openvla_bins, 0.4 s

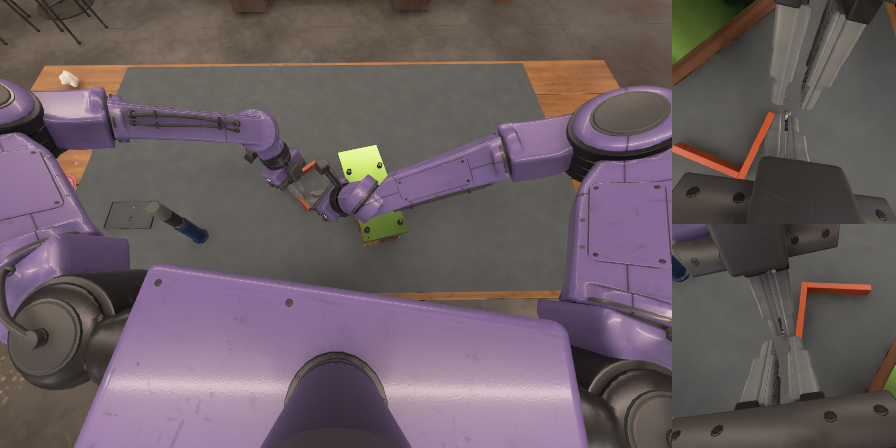R -58 -64 648, -56 -8 82, 55 -78 30, 14. L -95 -83 669, 31 53 79, -55 78 -30, 2. Base. Camera 729, 0 -36 -93

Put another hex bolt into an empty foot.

125 128 133 128 128 128 39 128 128 128 128 128 128 0 128 128 128
